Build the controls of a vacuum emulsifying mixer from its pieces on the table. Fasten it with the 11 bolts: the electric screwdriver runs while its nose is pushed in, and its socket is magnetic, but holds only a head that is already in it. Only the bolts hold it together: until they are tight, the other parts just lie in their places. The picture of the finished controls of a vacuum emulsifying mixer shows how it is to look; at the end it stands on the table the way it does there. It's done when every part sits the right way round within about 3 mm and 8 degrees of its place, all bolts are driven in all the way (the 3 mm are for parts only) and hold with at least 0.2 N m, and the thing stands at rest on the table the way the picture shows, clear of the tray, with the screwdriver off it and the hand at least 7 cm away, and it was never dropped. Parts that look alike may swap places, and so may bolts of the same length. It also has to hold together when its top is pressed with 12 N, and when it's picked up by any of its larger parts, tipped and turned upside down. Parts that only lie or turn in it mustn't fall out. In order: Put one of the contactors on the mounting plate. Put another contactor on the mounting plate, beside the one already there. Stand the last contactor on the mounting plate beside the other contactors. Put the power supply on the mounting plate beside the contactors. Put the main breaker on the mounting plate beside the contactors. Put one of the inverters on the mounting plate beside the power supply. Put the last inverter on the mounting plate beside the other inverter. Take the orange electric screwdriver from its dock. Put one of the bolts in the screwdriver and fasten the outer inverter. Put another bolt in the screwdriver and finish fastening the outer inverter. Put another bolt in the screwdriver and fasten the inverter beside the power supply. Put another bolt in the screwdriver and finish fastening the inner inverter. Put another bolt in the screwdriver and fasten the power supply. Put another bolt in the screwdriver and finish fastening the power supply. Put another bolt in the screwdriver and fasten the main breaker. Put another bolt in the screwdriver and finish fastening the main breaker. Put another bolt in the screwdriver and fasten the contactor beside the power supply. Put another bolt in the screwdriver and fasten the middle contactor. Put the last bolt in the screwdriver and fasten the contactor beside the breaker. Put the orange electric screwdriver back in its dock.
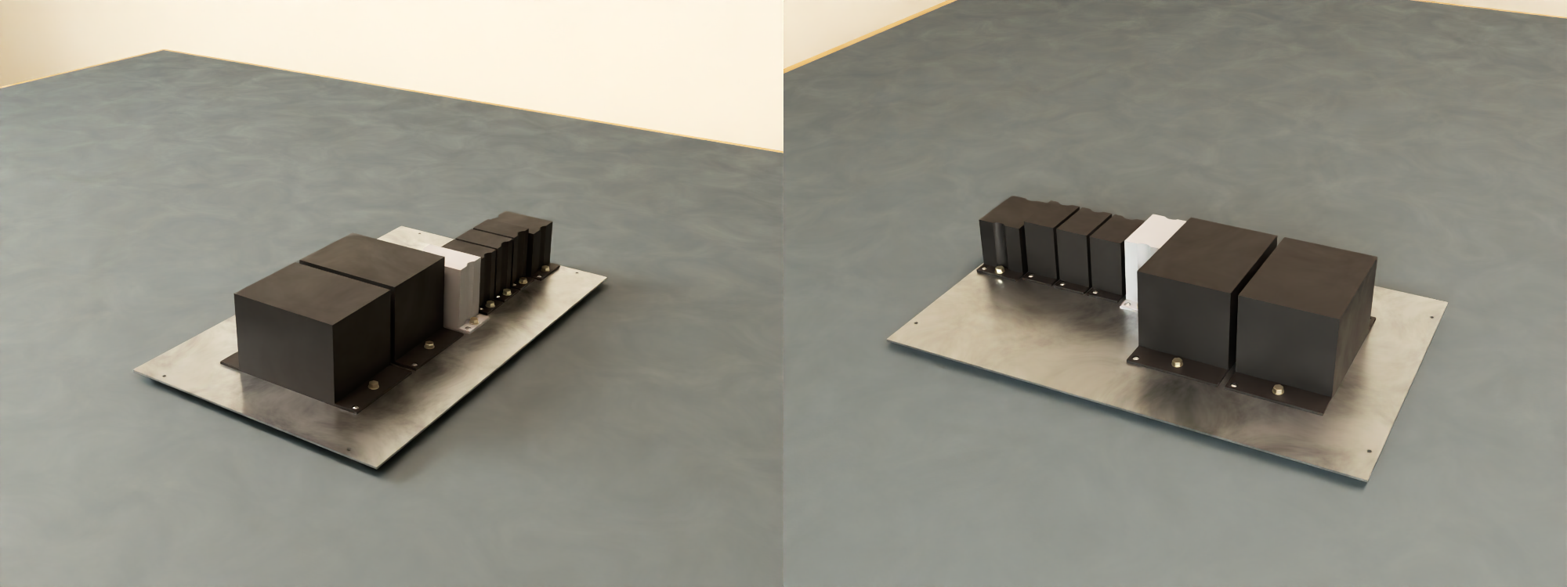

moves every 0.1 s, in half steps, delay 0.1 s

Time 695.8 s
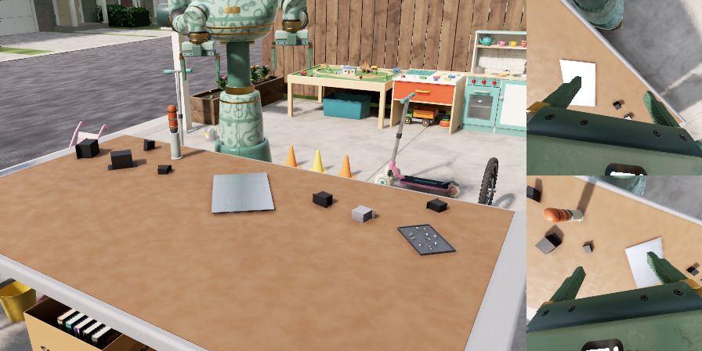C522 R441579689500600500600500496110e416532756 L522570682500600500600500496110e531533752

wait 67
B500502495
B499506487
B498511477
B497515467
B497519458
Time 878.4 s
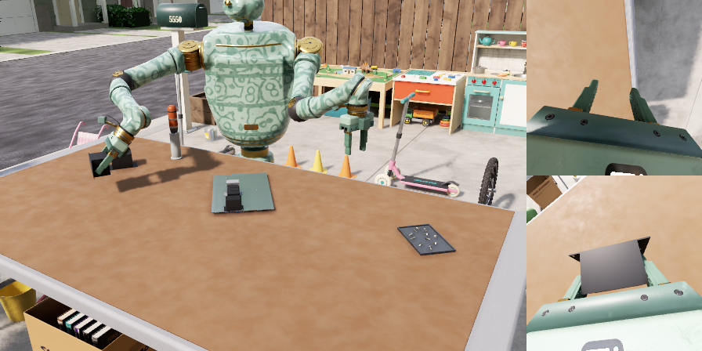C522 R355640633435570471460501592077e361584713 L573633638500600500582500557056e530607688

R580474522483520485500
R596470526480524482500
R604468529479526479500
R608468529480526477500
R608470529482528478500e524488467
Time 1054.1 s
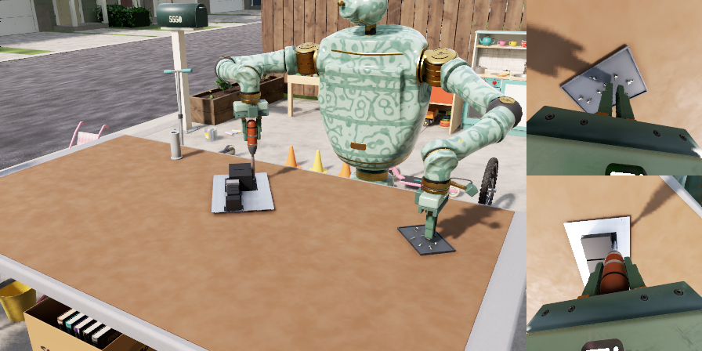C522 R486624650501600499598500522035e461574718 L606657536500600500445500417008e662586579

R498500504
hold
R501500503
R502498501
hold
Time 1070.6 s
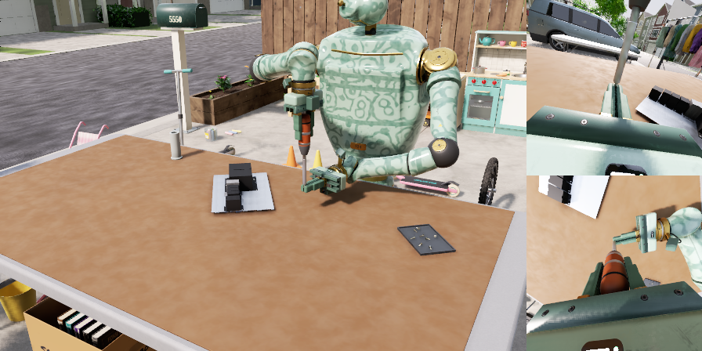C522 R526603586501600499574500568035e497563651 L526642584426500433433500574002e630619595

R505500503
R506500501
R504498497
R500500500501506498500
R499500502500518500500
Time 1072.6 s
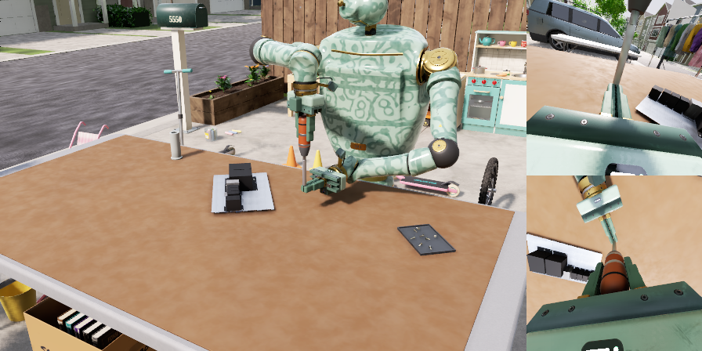C522 R527604586500600499556499417035e498549653 L526642585426501433433500574002e630619595

R500500500502434501500
R499502502500418500500
R498502504500414500500
R499500502500422500500
R500500500500436500500
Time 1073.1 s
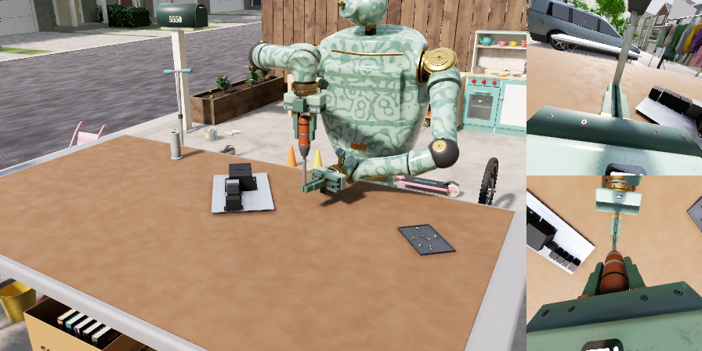C522 R526604586500600499591499459035e497554652 L526642585426501433433500574001e630619595

R502500501500462500500
hold
R501500503
hold
hold
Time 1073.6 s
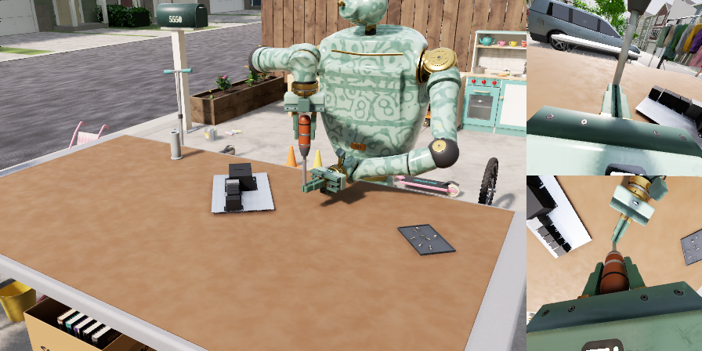C522 R526604586500600499599500487035e497556652 L526642585426501433433500574002e630619595

R502500501500498500500
R502500501500490500500
R499500502500478500500
R499498502500460500500
R499498502500446500500
R502498501500438500500
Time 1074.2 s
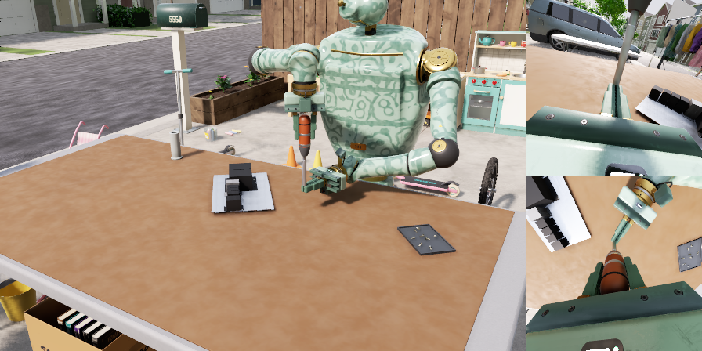C522 R526603586501600499600500502035e497558652 L526642585426500433433500574001e630619595

R502498501500440500500
R501498503500452500500
R501498503500468500500
R501498503500484500500
hold
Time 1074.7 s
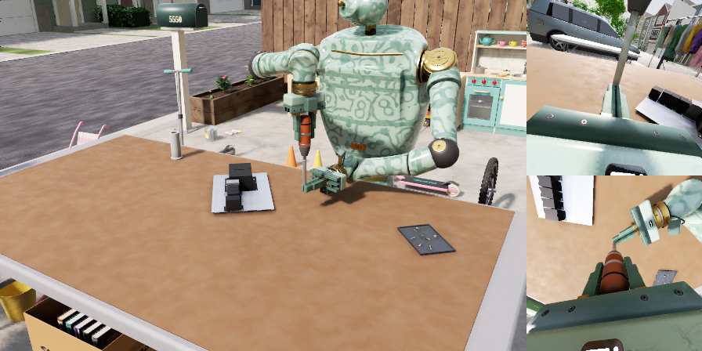C522 R526603586501600499589500546035e497561651 L526642585426500433433500574001e630619595

hold
hold
hold
hold
hold
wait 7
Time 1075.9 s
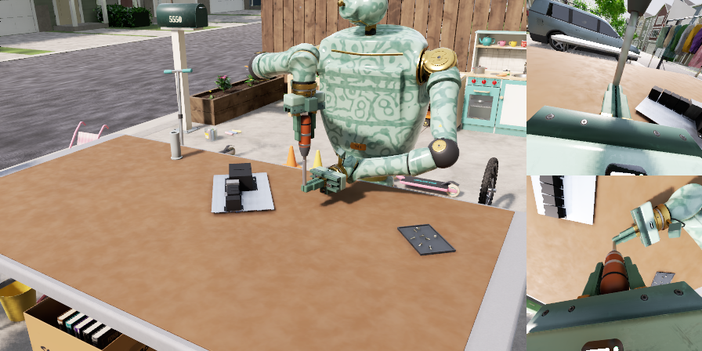C522 R526604586501600499588500548035e497561651 L526642585426500433433500574001e630619595

hold
hold
hold
hold
hold
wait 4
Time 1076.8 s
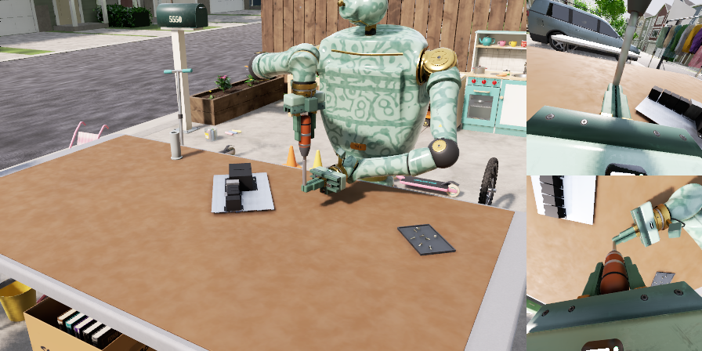C522 R526604586500600499588500548035e497561651 L526642585426500433433500574001e630619595

hold
hold
hold
hold
hold
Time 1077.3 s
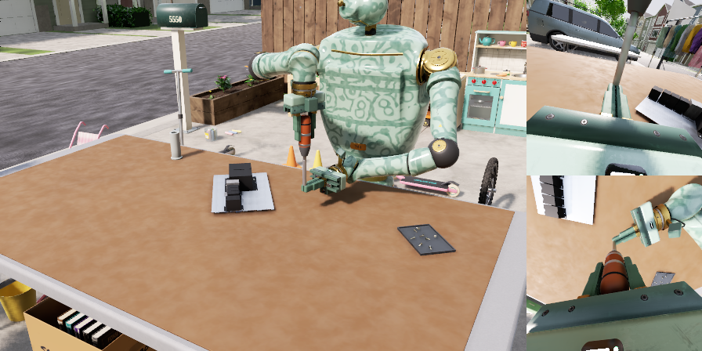C522 R526604586501600499588500548035e497561651 L526642585426500433433500574001e630619595

hold
hold
hold
L500500500500500500514
L500500500500500500508
L501498503e497494496
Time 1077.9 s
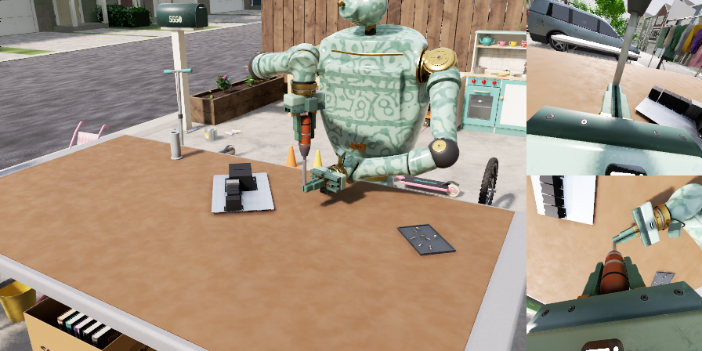C522 R526604586501600499588500548035e497561651 L526642585426500433433500574014e630619595

R500492500 L507498508
R500486500 L514500513
R501474503 L523502517505500503500
R498464504 L530500516511500505500
R491466509500502500500e493486506 L532502506526498510500
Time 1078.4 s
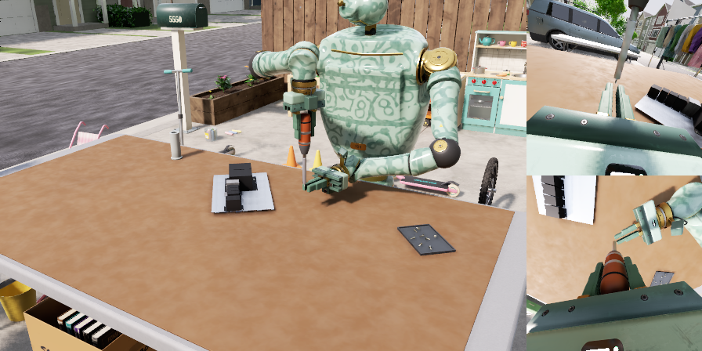C522 R526601586501600499588500548035e497560651 L528642587426501433433498574008e631619595

R482476514500506500500 L530506492541498517500
R470490521500508500500 L531508481555494524500e544498496
R461498530500510500500 L537510478567492527500
R452504541500512500500 L542510478570488529500
R442506548500514500500 L542512476572484530500
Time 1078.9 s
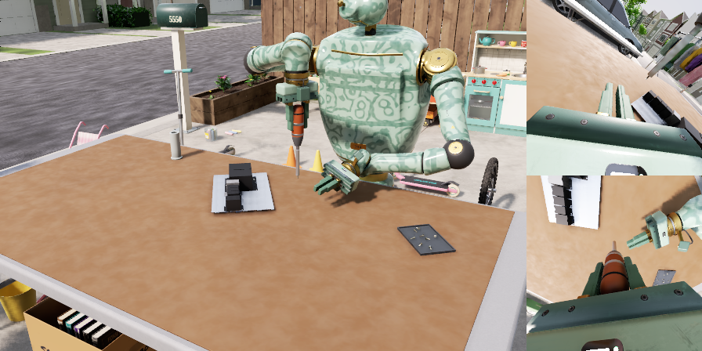C522 R520597590501600499590500544035e492557655 L537644584427515433434459563008e642620594

R437506550500516500500 L541510473572480530500
R434506551501518498500 L541510473570476529500e546494502
R433506552503518499500 L542510476569472526500
R430506553502516501500 L542508476569470526500
R430508553500516500500e458514560 L542508476568466525500
